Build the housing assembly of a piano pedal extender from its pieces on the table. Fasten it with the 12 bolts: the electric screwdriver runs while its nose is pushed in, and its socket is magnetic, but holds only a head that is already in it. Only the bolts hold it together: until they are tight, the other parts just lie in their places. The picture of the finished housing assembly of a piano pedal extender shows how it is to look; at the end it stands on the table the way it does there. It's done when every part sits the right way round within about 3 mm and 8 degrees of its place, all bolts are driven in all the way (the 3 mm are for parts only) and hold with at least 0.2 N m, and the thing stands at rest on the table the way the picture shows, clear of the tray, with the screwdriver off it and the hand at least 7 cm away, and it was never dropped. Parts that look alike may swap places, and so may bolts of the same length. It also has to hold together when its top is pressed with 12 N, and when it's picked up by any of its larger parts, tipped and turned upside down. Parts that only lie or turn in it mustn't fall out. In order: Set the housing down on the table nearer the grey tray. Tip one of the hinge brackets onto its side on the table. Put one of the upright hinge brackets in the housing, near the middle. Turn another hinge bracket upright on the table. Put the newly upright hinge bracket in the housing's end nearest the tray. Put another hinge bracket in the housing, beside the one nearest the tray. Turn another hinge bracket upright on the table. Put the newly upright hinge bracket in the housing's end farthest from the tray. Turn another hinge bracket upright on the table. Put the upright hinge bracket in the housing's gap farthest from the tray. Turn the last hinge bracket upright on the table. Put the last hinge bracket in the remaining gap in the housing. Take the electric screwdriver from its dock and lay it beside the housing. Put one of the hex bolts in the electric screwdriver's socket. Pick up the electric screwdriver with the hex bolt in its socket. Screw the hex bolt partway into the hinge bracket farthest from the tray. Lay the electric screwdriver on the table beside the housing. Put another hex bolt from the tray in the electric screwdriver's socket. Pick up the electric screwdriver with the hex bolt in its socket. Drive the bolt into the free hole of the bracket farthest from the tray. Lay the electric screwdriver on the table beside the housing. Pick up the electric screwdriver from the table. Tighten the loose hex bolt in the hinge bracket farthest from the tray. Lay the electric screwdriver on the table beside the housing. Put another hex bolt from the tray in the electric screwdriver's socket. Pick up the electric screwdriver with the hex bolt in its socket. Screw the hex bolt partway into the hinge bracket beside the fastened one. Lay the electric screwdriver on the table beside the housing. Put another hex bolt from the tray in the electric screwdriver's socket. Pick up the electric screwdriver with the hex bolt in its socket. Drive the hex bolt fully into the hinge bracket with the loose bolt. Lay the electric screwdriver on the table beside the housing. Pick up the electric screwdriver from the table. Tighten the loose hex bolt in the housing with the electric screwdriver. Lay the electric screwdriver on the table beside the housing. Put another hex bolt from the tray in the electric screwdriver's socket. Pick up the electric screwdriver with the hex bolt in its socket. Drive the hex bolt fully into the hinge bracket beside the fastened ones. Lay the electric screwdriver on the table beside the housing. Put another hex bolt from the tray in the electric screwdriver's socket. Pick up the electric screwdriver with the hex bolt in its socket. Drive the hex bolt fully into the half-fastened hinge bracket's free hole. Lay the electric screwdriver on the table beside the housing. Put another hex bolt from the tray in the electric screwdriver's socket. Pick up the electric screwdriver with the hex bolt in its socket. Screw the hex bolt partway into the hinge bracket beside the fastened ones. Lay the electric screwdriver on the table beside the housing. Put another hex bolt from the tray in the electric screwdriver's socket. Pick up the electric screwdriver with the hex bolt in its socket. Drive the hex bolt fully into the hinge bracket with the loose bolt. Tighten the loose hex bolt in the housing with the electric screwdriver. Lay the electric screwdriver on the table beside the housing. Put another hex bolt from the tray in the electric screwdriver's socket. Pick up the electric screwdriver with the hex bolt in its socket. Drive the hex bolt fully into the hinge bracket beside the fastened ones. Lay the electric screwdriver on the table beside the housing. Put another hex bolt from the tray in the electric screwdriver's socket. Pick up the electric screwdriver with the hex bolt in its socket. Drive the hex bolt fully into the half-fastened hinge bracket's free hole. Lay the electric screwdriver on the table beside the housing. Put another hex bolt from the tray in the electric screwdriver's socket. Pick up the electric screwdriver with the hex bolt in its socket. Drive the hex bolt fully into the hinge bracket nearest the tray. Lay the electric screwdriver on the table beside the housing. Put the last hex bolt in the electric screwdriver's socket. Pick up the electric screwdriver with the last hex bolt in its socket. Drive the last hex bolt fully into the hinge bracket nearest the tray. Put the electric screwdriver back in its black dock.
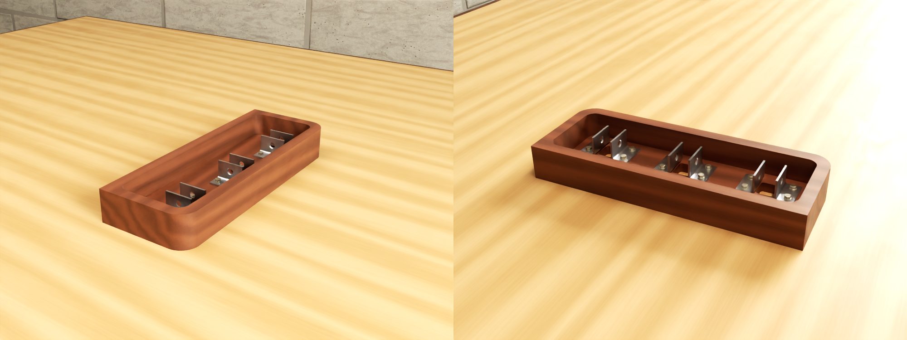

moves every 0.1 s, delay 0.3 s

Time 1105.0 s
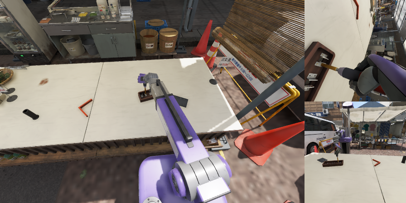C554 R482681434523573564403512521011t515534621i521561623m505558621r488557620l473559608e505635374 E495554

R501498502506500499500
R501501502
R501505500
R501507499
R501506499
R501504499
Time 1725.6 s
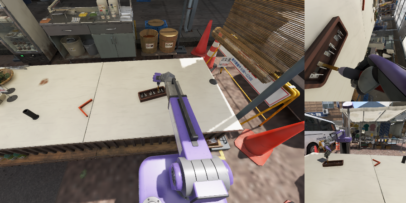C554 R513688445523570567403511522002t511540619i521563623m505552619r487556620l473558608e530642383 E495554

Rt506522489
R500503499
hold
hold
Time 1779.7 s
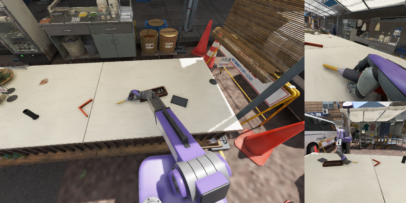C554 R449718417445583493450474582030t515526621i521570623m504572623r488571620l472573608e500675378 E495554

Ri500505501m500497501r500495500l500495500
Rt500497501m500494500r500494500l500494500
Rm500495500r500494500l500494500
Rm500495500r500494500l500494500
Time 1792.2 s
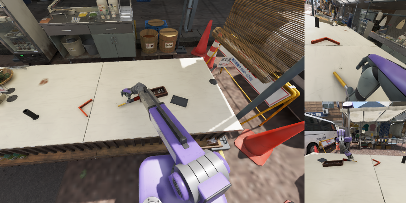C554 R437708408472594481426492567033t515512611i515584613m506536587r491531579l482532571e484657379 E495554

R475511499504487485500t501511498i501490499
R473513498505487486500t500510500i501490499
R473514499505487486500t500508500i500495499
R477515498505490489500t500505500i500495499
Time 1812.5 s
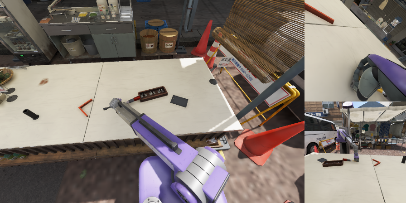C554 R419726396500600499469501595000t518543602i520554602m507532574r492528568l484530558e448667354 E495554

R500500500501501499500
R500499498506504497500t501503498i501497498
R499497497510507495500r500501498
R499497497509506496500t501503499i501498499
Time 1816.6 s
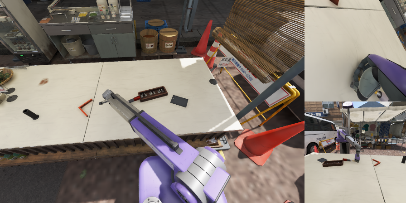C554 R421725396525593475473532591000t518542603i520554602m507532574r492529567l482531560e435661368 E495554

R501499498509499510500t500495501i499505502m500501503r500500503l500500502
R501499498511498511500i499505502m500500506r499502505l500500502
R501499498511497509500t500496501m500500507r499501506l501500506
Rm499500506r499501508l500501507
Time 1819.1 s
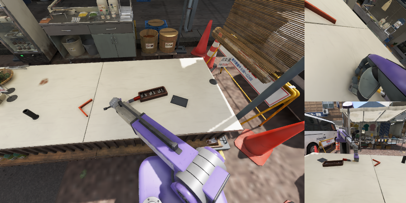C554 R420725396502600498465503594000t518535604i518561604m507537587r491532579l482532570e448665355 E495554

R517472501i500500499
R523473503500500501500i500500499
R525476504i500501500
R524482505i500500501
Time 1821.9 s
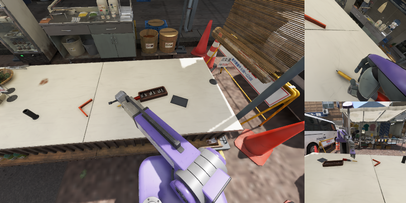C554 R432709398500600499465501594018t518525613i517573616m505543600r490534588l482533574e461652355 E495554

Rt499496499r500516497l500517495
Rl500509495
Rr500503499
R505497501500499502500t500503500i500497501m500497500r500497499l500497501
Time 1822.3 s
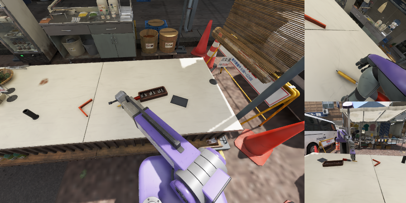C554 R432709398500600499465501594093t516491622i520602619m504602624r488597622l472592603e461652355 E495554

R512494504501497507500t500507500i500494502m500493500r500493500l500493504
R519493507501495512500t500510501i500491503m500490500r500490500
R522494509501494515500t500511500i500490503m500489500r500490500
R522495509501493516500t500511500i500490502m500489500r500490500l500496502
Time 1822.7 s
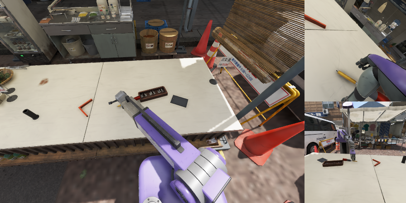C554 R432709398499600499465501594093t515491622i521603619m504604623r488605620l472600599e461652355 E495554

R521496508501493517500t500511500i500489502m500489500r500490499l500494502
R521497507501494517500t500510500i500490501m500495500r500490500l501492503
R521498507501494517500i500494500m500495500r500497500l500497501
R521499507500494517500t500499500m500496500r500497500l500499501
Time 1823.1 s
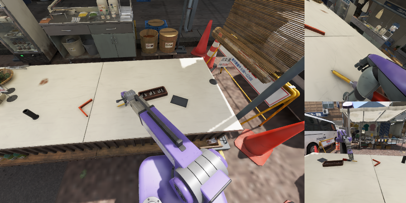C554 R439707401482598499458493591074t515503622i521592622m504591623r488592620l472593603e475653358 E495554

R522501507500493518500t500498500i500499500r500498500l500498501
R521501508499494517500t499500500
R520502508499494514500t500501500i500499500r500499500
R515501507499496510500t500505500i500497500m500498500
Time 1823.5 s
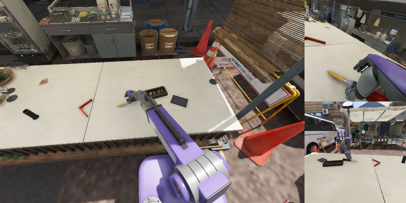C554 R445706404461592498453482587056t515512622i521583623m504584623r488585620l472587605e491658361 E495554

Rt501510499i500494500m500497499
R503500501500500502500t500501500i500501500m500501500
hold
R501499499
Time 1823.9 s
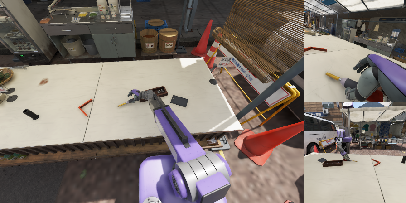C554 R452706407445583494451474583055t515512622i521581623m504582623r488583620l472584606e503664367 E495554

hold
hold
hold
hold
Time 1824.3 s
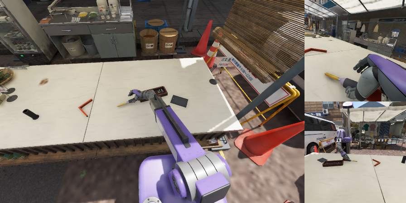C554 R452706408444582494451473583053t515514622i521582623m504582623r488583620l472584606e504665367 E495554

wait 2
R501500500
R502506499
R503513499501499499500
R502518500
R500519503
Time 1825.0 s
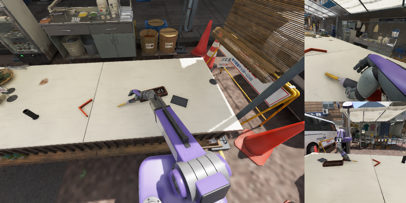C554 R452706408444582494451473583054t515513622i521582623m504582623r488583620l472584606e504665367 E495554

R499518504
R499515504
R499511502
R499507501t500501500m500498500r500499500l500499500
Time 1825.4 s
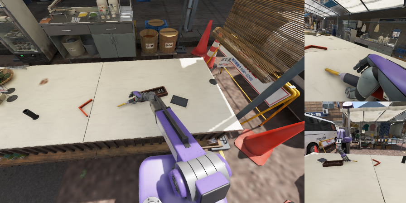C554 R453713408444583494450473582054t515513622i521582623m504582623r488583620l472584606e504670368 E495554

R500503500t500505500i500496500m500495500r500495500l500495501
R501501500m500495500l500496501
Ri500496500m500495500r500495500l500499500
Ri500497500l500499500
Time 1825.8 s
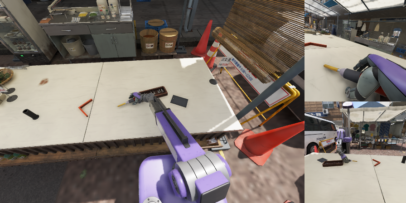C554 R452718409444583494450473582054t515513622i521582623m504582623r488583620l472584606e503674369 E495554

Rl500498500
Rt500501500
Ri500498500
Rt500507498i500494499m500495499r500494500l500494501
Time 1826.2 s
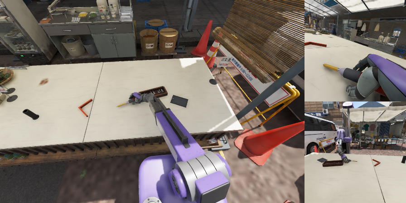C554 R452718409445583494450473582044t515518622i521578623m504576623r488577620l472581607e503675370 E495554

Rt501512497i500491499m500493499l500494501
Rt501514497i500491499m501493499
Rt501511497i500493499m501495499
Rt500508498i500494499m500496499
Rm500496500r500493500l500493500
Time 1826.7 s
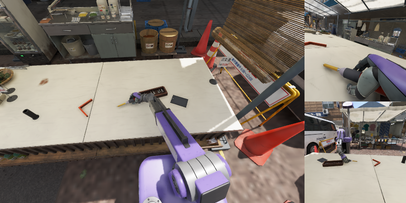C554 R452718409445583494450473582033t516524621i521571622m504572623r488572620l472574607e503675370 E495554

Rt500506499i500497500
Rm500498500
Rt501507499i500496500m500497500r500496500l500496500
Rt501508498i500495499m500497499r500497500l500497500
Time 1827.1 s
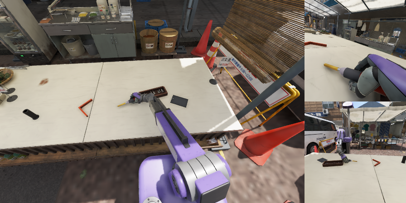C554 R452718409445583494450473582019t516531619i521565622m504566622r488570620l473571608e503675370 E495554

Ri500494499m500497500r500497500l500497500
Rt501509498i500493499m500497500r500497500l500497500
hold
Ri500493499m500498500r500498500l500498500
Rt501510497i500492499m500497500r500498500l500497500
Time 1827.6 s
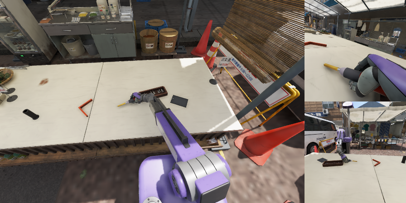C554 R452718409445583494450473582015t515533620i521564622m504562621r488562620l473564608e503675370 E495554

Ri500491498r500497500
Rt501511497
Rt501512497i499490498m500498500r500498500l500498500
hold
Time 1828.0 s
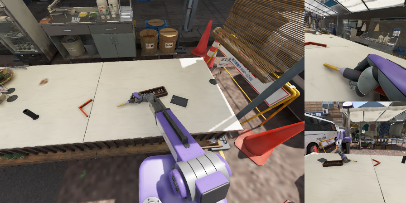C554 R452718409445583494450473582014t515533620i521564623m504559622r488559620l473561608e503675370 E495554

Rt502512496i499490498r500499500
Rr500499500
hold
hold
hold
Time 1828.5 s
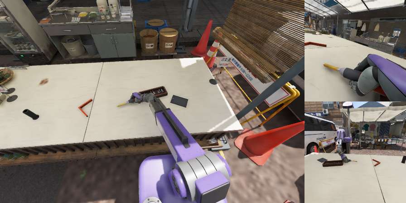C554 R452718409445583494450473582011t515533621i521564623m504556622r488556620l473558608e503675370 E495554

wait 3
R500496499
R500486499500500500500
R503474501500500499500
R514462507501498496500l500499500
R525458514503496493500
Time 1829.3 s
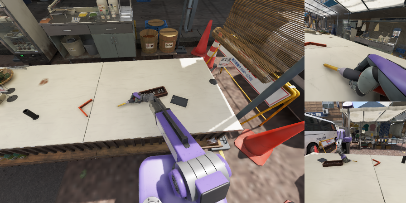C554 R452718409445583494450473582012t514533621i521563623m504556622r488555620l473558608e503674370 E495554

R533460521504493490500i500492498
R535464524505492487500
R536467526506491485500
R536468526508491484500
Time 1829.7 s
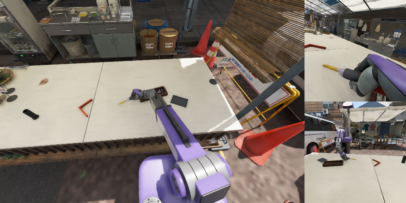C554 R456706412449586494447474581012t514532621i521562623m504556622r488555620l473557607e506663371 E495554

R534470525508490484500
R531471522509490484500
R528474520509490484500t504514495
R527476517510490484500
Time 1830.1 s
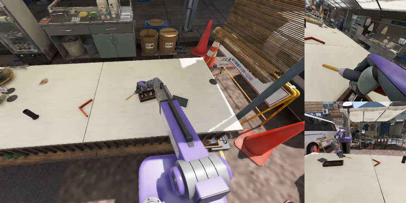C554 R470695421466594496434479572012t514532621i521562623m504556622r488555620l473557607e513648381 E495554

R525477516511490484500
R524479513511490485500
R522481511511490485500
R522483509511490486500
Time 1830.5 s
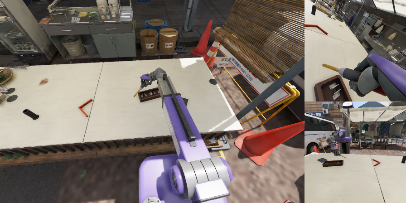C554 R481685430486599505422486561012t514533621i521562623m504556622r488555620l473557607e516636388 E495554

R522485509512490486500
R524487508513490487500
R526489506514490487500
R529491503514490487500
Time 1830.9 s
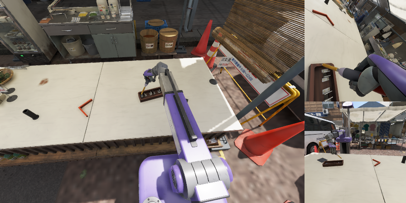C554 R491679435504598519412495548012t515533621i521562623m504556622r488555620l473557607e518628390 E495554

R532493503514490488500
R534496503514490488500t502514495
R537498504514491489500
R539500503513492491500
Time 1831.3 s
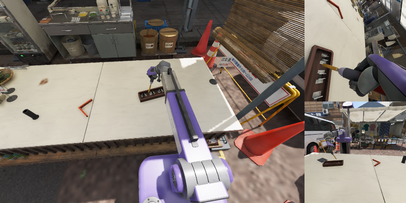C554 R501675439517591537407503536011t515533621i521562623m504556622r488555620l473557607e522625388 E495554

R537501503510493493500
R532504503508494494500
R522507503505496496500
R513509501503498498500
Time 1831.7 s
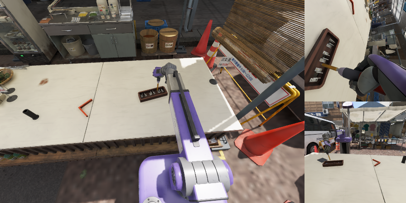C554 R514674441523580555404510525011t515533621i521562623m504556622r488555620l473557607e531627384 E495554

R507506500
hold
hold
hold
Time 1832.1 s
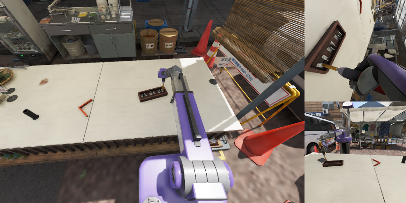C554 R523677443524574563403514520011t515534621i521562623m504556622r488555620l473557607e538631383 E495554

hold
hold
hold
hold
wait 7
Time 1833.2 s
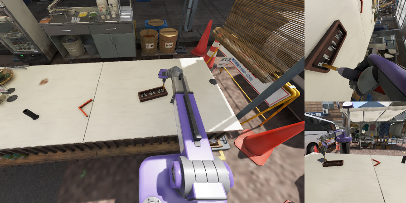C554 R524678443524574563403514520011t515534621i521562623m504556622r488555620l473557607e539632383 E495554

hold
hold
hold
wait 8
Rt501513495
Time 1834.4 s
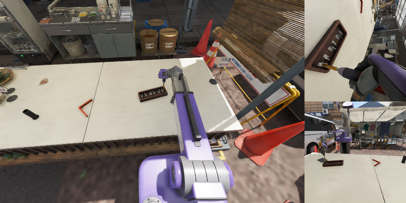C554 R524678443524574563403514520011t515534621i521562623m504556622r488555620l473557607e539632383 E495554

hold
hold
hold
hold
hold
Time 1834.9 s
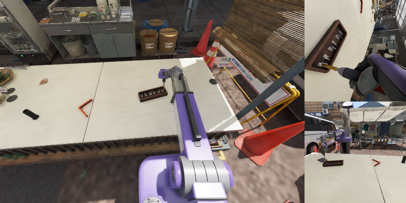C554 R524678443524574563403514520011t515534621i521562623m504556622r488555620l473557607e539632383 E495554

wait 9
Rt502512496i499491498
R501501499503500500500
R501504500506500501500
R501509500506500501500i500491498
R501512500
R500512499
